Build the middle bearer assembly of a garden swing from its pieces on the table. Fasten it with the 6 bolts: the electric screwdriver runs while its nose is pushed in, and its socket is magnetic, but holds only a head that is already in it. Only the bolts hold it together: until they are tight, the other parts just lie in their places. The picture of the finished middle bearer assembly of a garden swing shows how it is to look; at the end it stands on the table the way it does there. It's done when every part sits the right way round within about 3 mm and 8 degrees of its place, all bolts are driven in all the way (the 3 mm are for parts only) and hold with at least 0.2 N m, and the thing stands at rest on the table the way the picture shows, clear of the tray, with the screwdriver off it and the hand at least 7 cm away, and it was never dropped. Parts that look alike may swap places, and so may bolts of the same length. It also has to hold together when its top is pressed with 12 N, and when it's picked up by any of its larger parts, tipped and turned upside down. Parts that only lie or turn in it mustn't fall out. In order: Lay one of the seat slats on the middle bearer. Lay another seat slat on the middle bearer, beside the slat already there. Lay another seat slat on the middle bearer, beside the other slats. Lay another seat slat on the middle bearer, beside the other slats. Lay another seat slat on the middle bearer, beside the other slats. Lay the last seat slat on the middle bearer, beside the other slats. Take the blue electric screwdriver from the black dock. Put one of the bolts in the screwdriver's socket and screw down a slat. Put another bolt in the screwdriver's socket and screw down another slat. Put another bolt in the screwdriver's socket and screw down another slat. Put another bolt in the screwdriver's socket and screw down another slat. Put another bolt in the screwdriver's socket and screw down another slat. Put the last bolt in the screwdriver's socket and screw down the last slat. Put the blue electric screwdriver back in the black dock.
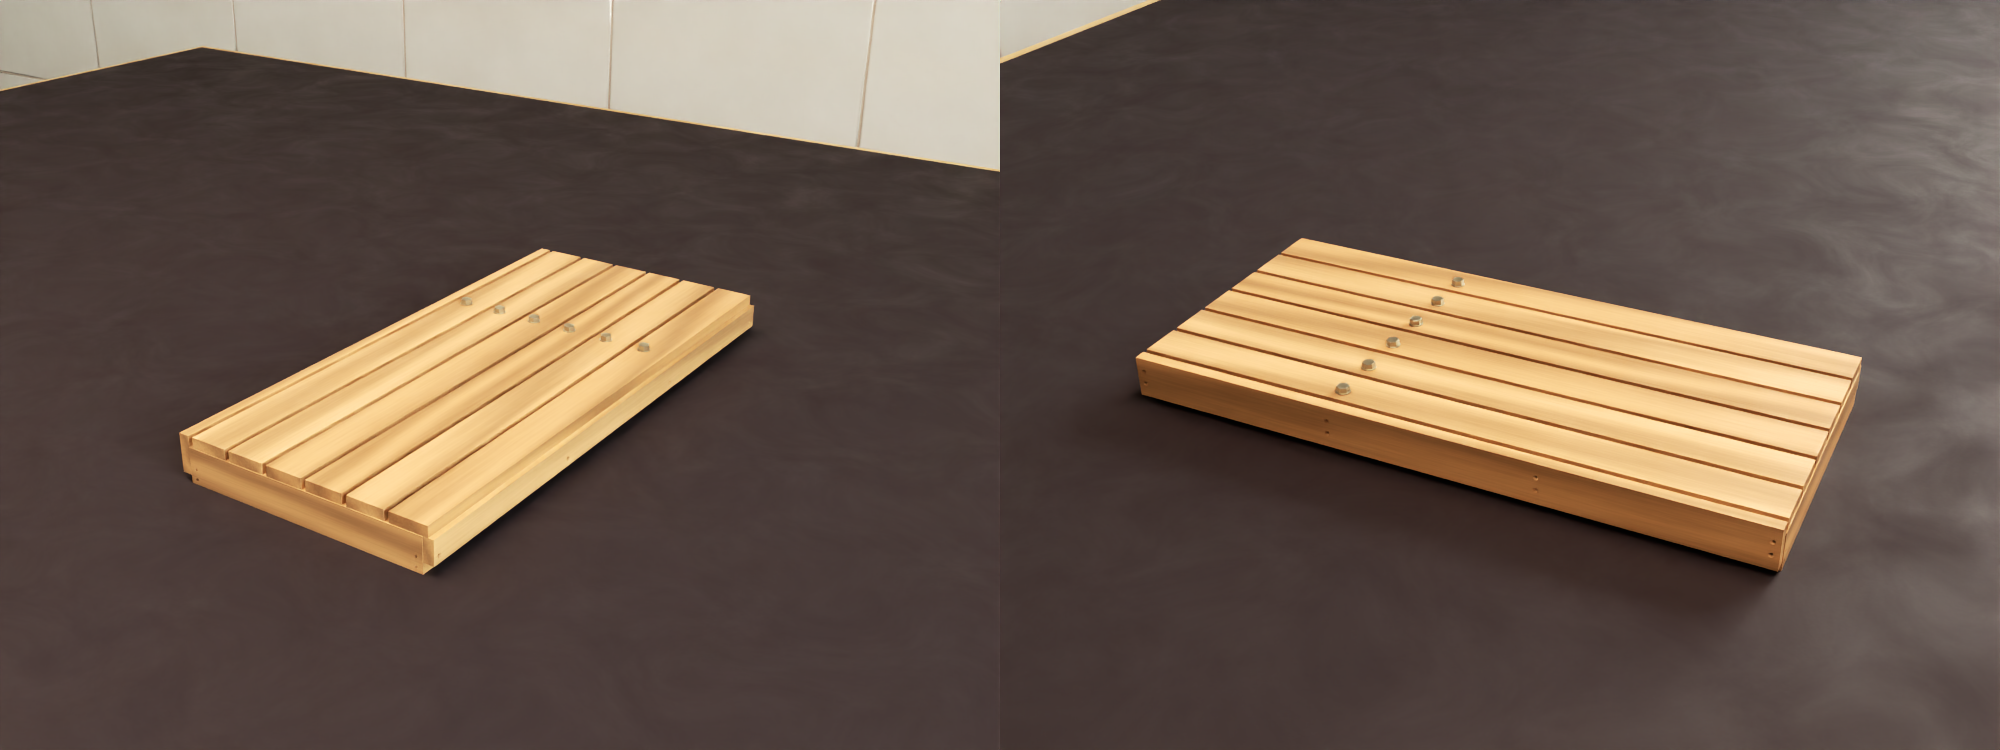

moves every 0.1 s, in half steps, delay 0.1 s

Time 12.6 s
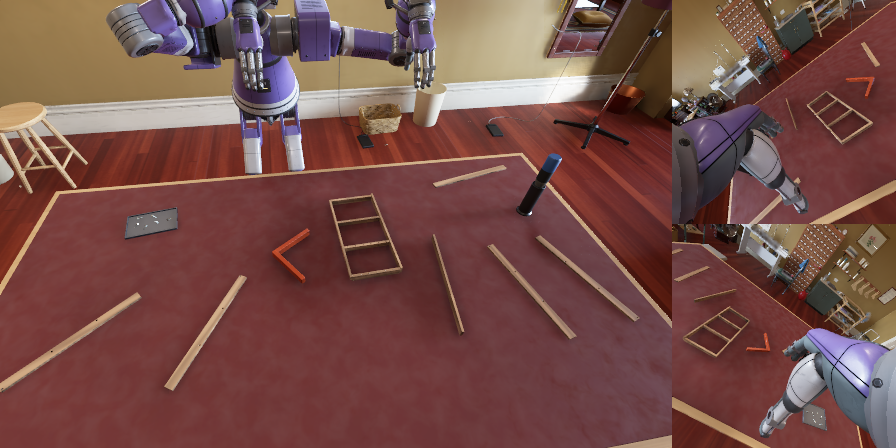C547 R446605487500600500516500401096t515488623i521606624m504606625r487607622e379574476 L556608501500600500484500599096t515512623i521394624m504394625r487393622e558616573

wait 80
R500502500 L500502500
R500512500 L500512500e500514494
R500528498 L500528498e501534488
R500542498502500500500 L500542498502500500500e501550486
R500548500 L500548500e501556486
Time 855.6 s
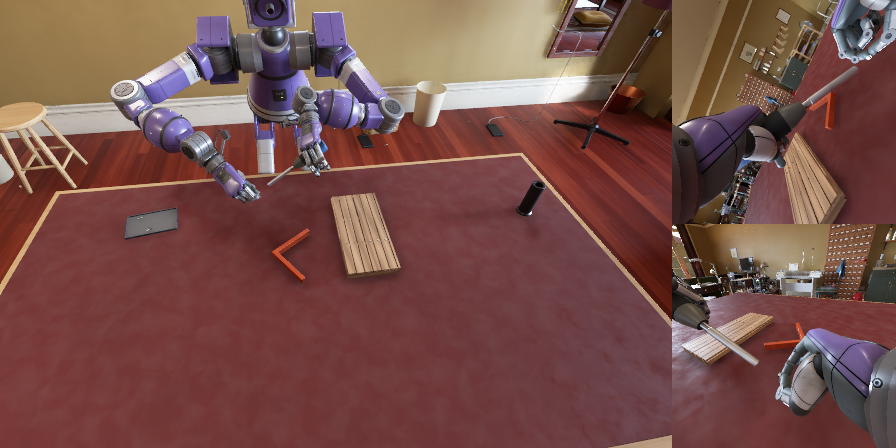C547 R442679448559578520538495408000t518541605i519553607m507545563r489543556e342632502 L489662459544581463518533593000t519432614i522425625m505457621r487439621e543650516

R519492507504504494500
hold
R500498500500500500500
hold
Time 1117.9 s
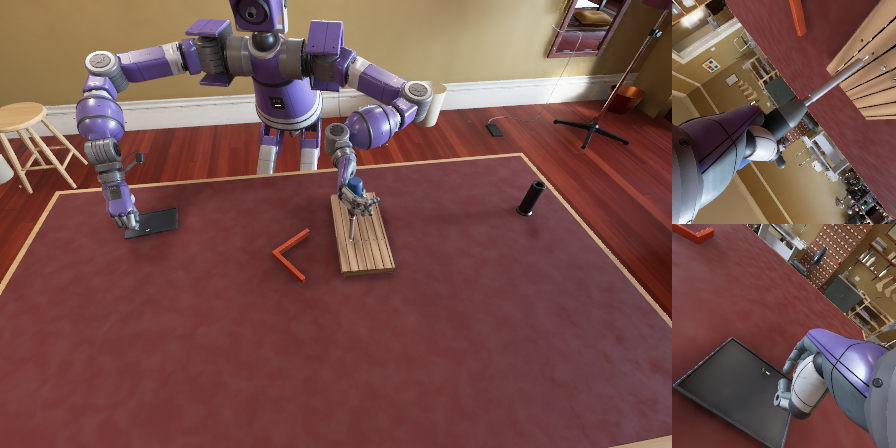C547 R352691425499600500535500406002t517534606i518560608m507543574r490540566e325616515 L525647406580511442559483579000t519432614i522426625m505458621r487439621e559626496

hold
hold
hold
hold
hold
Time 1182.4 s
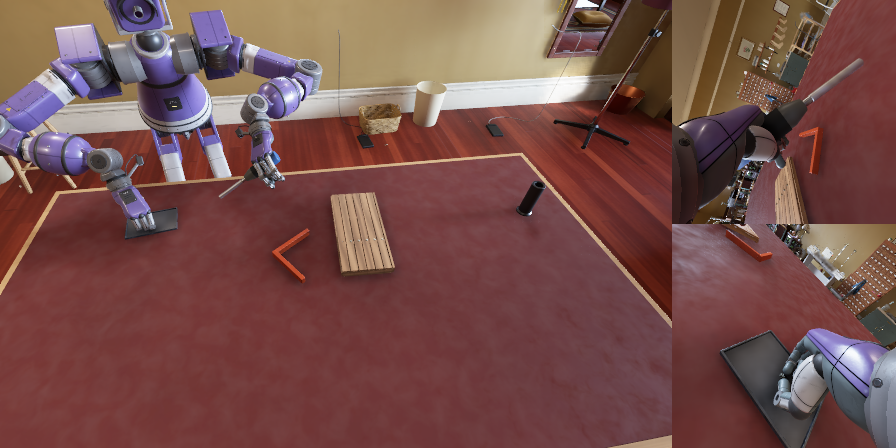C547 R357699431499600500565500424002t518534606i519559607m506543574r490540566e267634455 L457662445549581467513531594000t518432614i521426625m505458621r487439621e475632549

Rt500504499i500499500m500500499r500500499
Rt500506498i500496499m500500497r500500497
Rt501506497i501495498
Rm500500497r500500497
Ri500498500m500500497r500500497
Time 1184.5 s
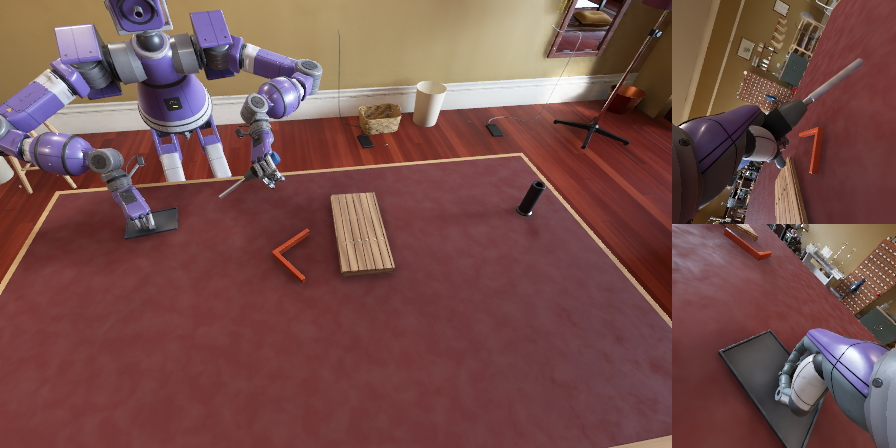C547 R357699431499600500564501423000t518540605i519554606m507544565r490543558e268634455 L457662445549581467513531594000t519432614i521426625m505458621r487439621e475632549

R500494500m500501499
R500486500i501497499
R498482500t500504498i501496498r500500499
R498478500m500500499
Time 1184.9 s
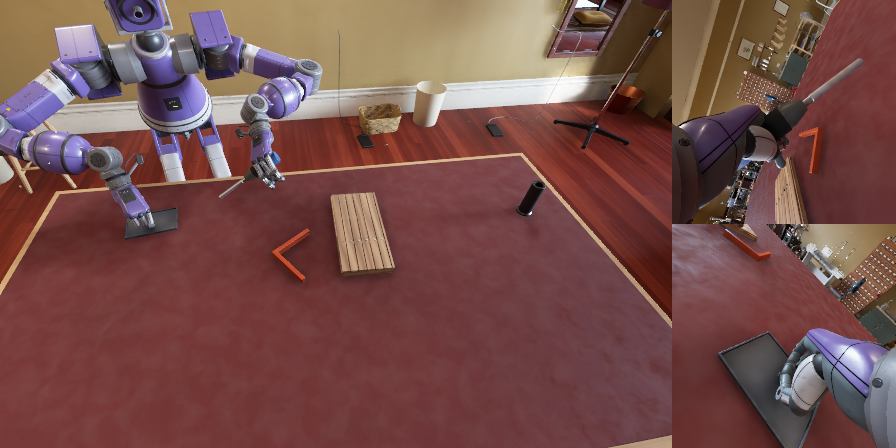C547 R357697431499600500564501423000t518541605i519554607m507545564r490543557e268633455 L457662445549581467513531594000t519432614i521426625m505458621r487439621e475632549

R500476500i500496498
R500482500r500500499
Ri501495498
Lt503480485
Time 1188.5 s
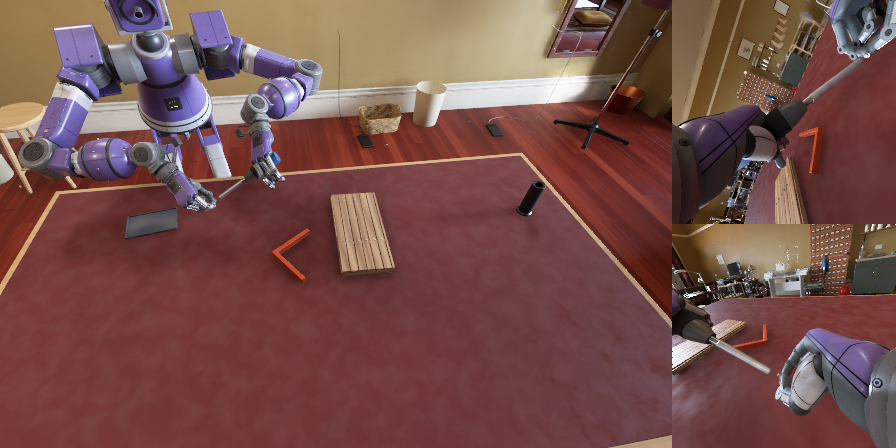C547 R412677435564574520533498406000t518541605i519554607m507545562r490543556e297649449 L457662445549581467513531594000t519432614i522426625m505458621r487439621e475633549

R510496505
R513494507
R510494505
R506494504
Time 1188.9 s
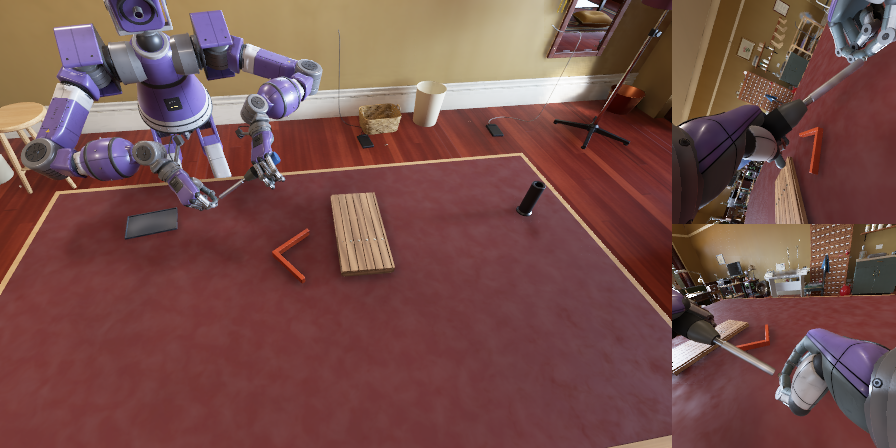C547 R414677436564574520533498406000t518541605i519554607m507545562r490543556e299650448 L457663445549581467513531594000t519432614i522426625m505458621r487439621e475633549

R504496502t500504498
R504498502
hold
hold
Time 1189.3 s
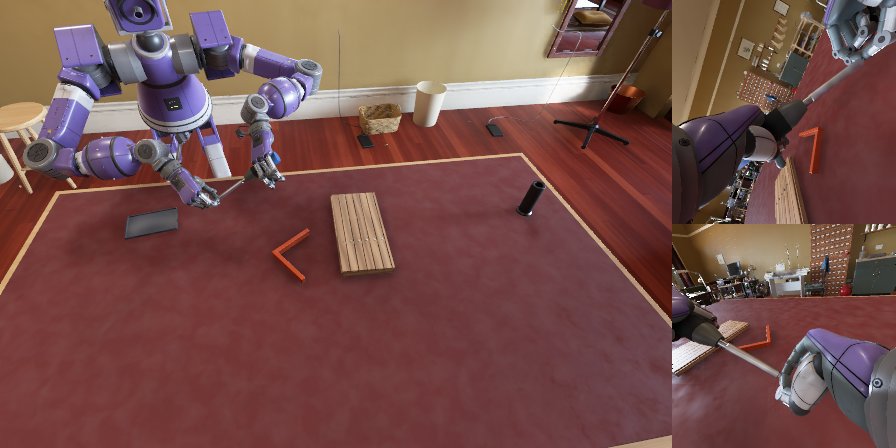C547 R415676436564574520533498406000t518541605i519554607m507545562r490543556e301649448 L457662445549581467513531594000t519432614i522426625m505458621r487439621e475632549

R500500500
hold
hold
hold
R500500500504498502500
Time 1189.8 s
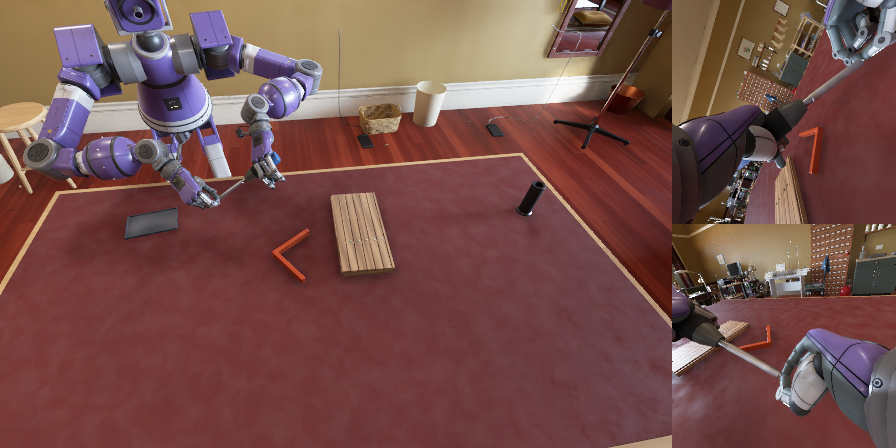C547 R415676436564574520533498406000t518541605i519554607m507545562r490543556e301650448 L457662445549581467513531594000t519432614i522426625m505458621r487439621e475632549

R500500500510494503500
R500500500516490505500
R500500500521486506500
R500500498525484508500
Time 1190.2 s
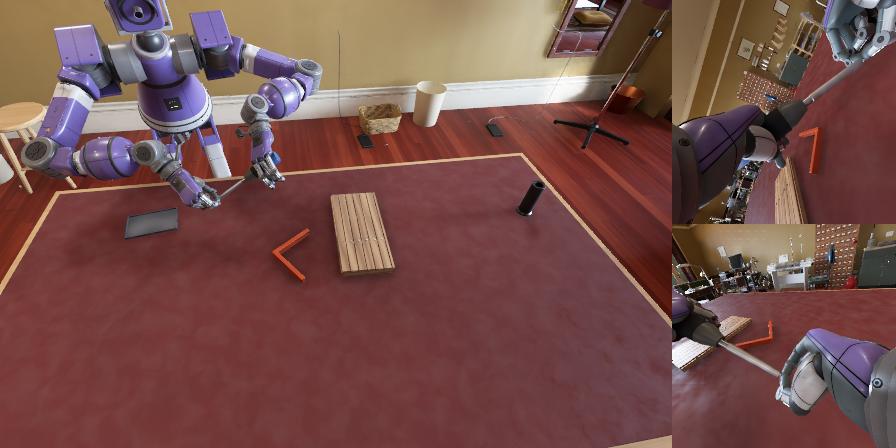C547 R415676437561574528537505407000t518541605i519554607m507545562r490543556e301647447 L457663445549581467513531594000t519432614i522426625m505458621r487439621e475633549

R500500498527484508500
R500500498527484508500e511472487
R502500498525484508500
R502498498523484506500
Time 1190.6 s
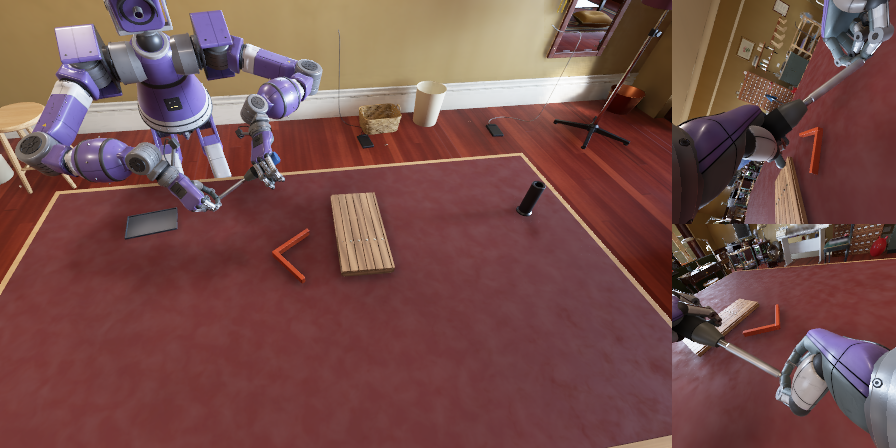C547 R415676437552570549547525415000t518541605i519554607m507545562r490543556e303642444 L457663445549581467513531594000t519432614i522426625m505458621r487439621e475633549

R500496498518486505500
R500498500512492503500
hold
R500500500502500500500
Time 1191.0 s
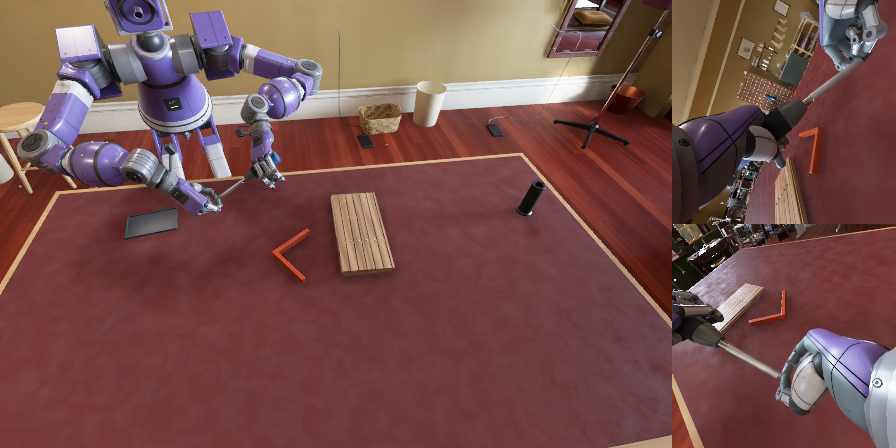C547 R414676437544564563553538424000t518541605i519554607m507545562r490543556e306640443 L457662445549581467513531594000t519432614i522426625m505458621r487439621e475633549

hold
hold
hold
hold
R500500502502498502500
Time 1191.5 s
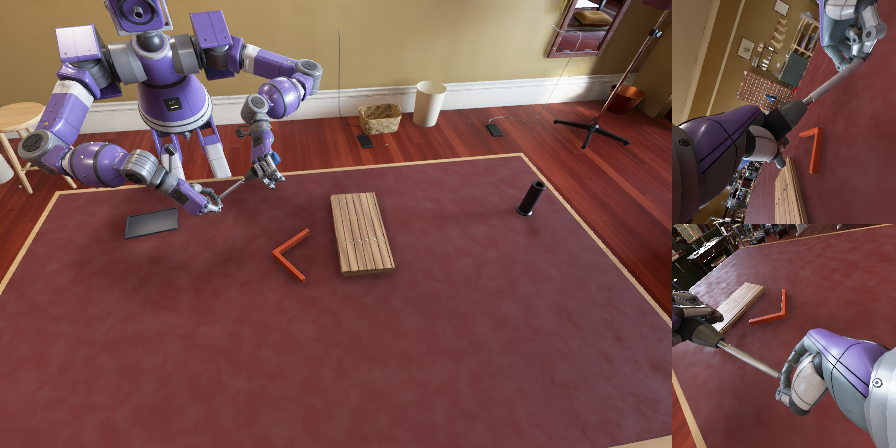C547 R414676437544563564553539425000t518541605i519554607m507545562r490543556e306640444 L457662445549581467513531594000t519432614i522426625m505458621r487439621e475633549

R500502500508494503500
R502502500514492505500
R502502500519488507500
R502502498523484506500
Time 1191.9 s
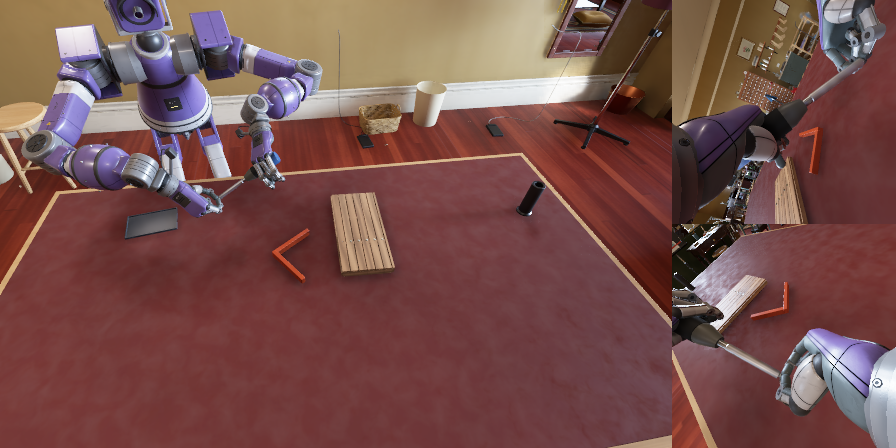C547 R414676438539559570556546431000t518541605i519554607m507545562r490543556e309640443 L457663445549581467513531594000t519432614i522426625m505458621r487439621e475633549

R502502498527482508500
R502502498527484508500
R502500498525484508500
R502500500523484506500
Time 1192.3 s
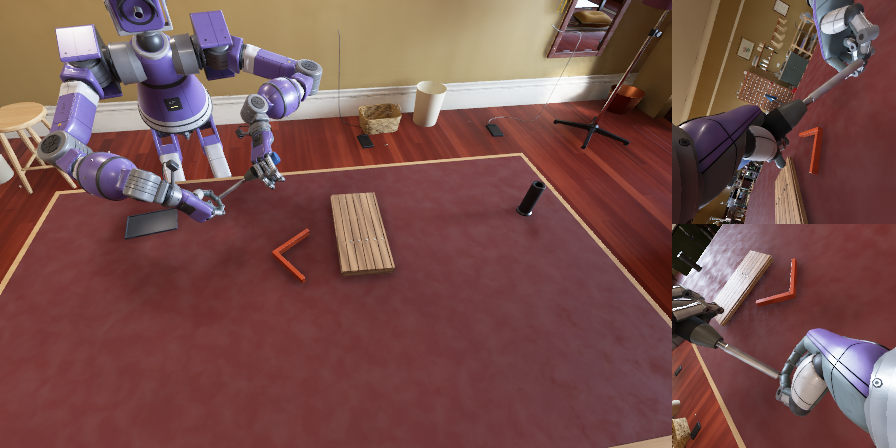C547 R414676438526546585560561449000t518541605i519554607m507545562r490543556e318641444 L457663445549581467513531594000t519432614i522426625m505458621r487439621e475633549

R500500500518486505500 Lm500505497
R500500500514490505500
hold
Lm500504498
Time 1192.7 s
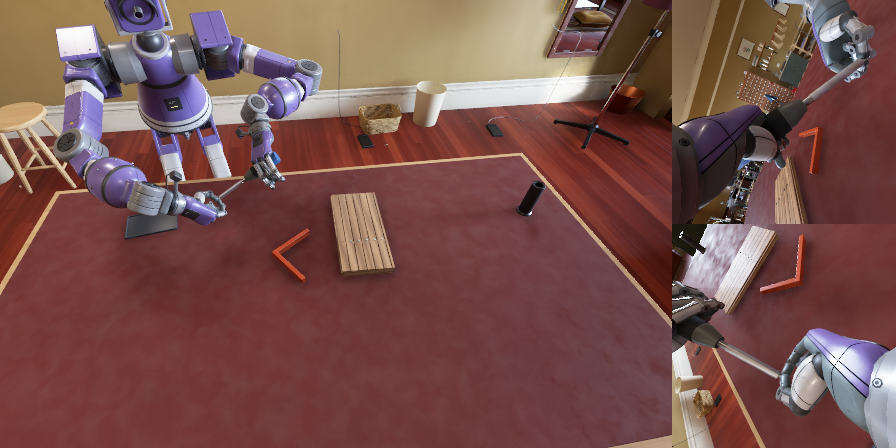C547 R414675438517535592562569463000t518541605i519554607m507545562r490543556e328640445 L457662445549581467513531594000t519432614i522426625m505459620r487439621e475633549

R500500500500500500500
hold
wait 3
R498500500t500503499
hold
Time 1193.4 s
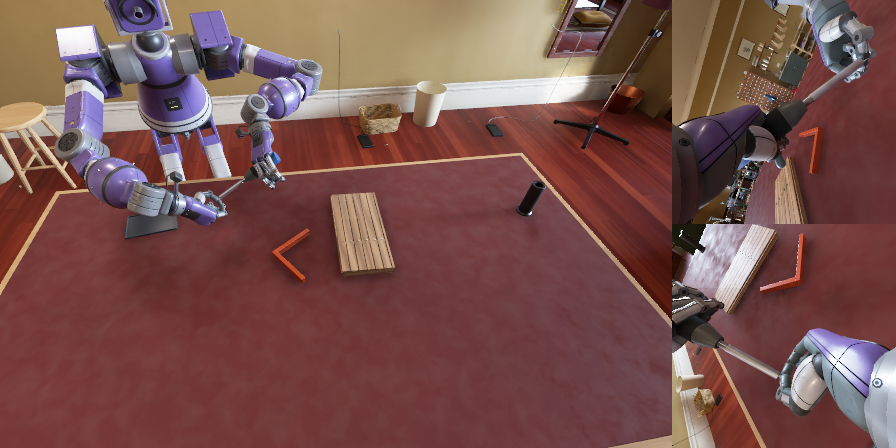C547 R414675438517535592562569463000t518541605i519554607m507545562r490543556e329639445 L457662445549581467513531594000t519432614i522426625m505458621r487439621e475633549

R498502500
R498502500
hold
hold
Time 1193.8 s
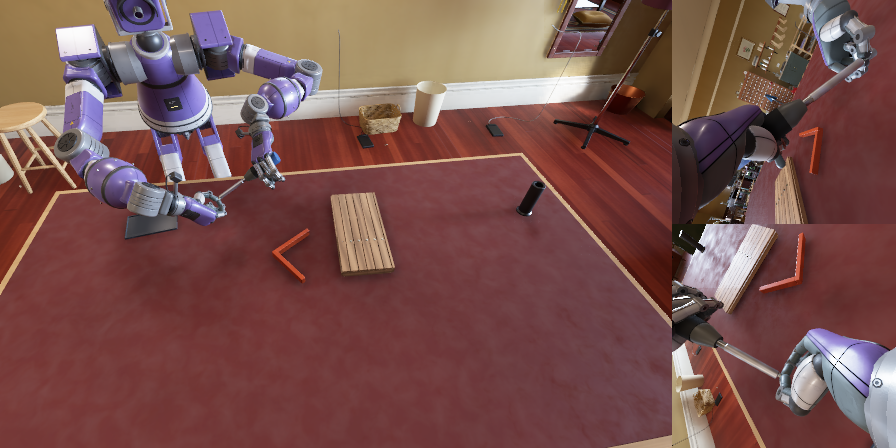C547 R414676438517535592562569463000t518541606i519554607m507545562r490543556e328640445 L457663445549581467513531594000t519432614i522426625m505458621r487439621e475633549

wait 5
R500500500498500500500
R502498500494504498500i501494496
R504496500486510497500
R502498500480514496500e453498489
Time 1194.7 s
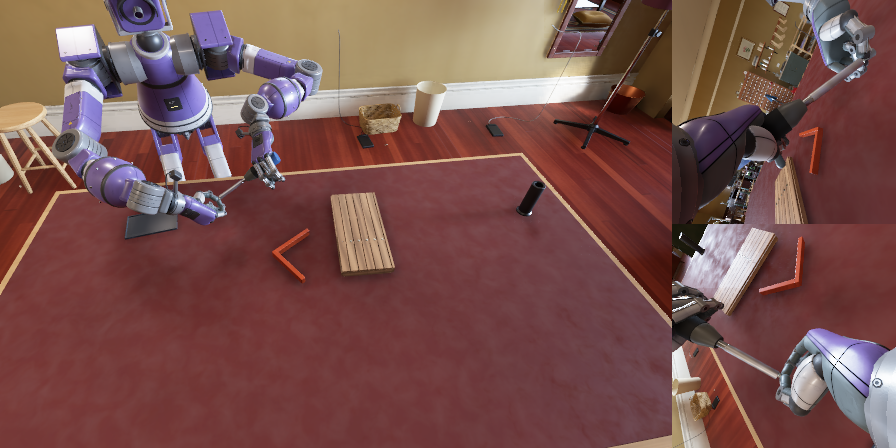C547 R414676438519538591561568459000t518541606i519554607m507545562r490543556e327640445 L457663445549581467513531594000t519432614i522426625m505458621r487439621e475633549

R500498502475516492500
R500496502475516492500
R498496502475518492500
R498498502475518492500
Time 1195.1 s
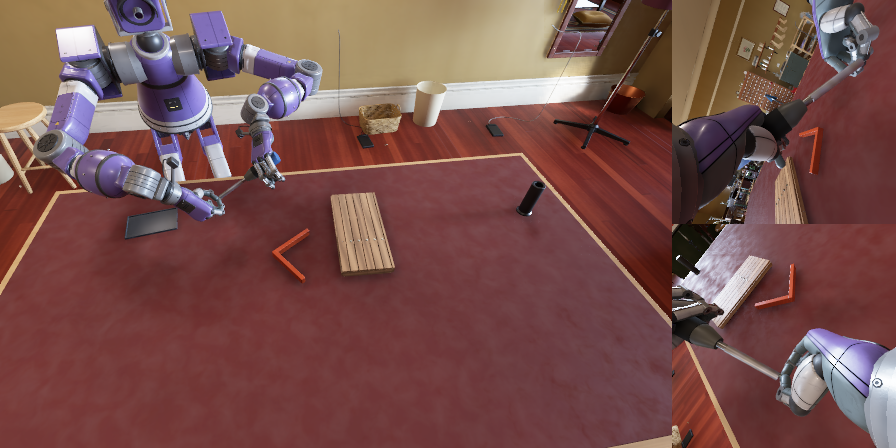C547 R415676437531552579558555440000t517541606i519554607m507545562r490543556e316640443 L457662445549581467513531594000t519432614i522426625m505458621r487439621e475633549

R498500504475516492500t501504499
R500498504481512493500
R500498504486508495500
R500498502492504497500
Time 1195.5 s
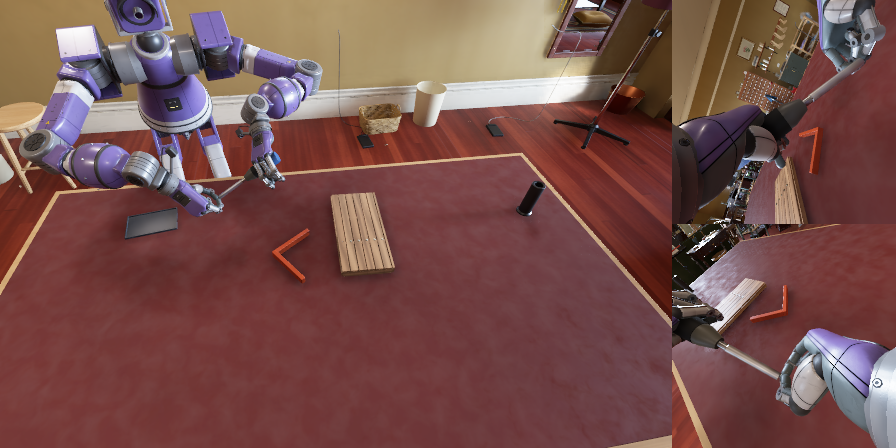C547 R415676437543562566554541426000t517541606i519554607m507545562r490543556e308639443 L457662445549581467513531594000t519432614i522426625m505458621r487439621e475633549

hold
hold
hold
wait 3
R500500502496504498500 Lm500504499
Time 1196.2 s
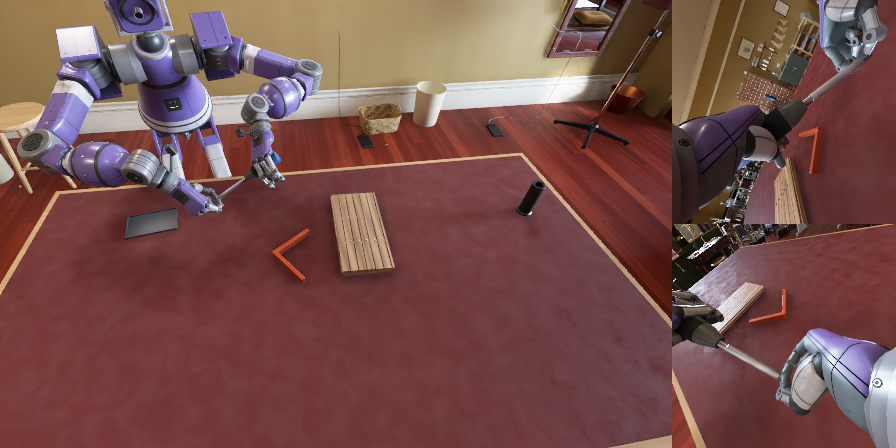C547 R415676437544563564553538425000t517541606i519554607m507545562r490543556e306639443 L457662445549581467513531594000t519432614i522426625m505458621r487439621e475633549

R500500502488508497500e488492499
R498500502482512495500
R498498502477516494500 Lm500506497
R500500502475516494500
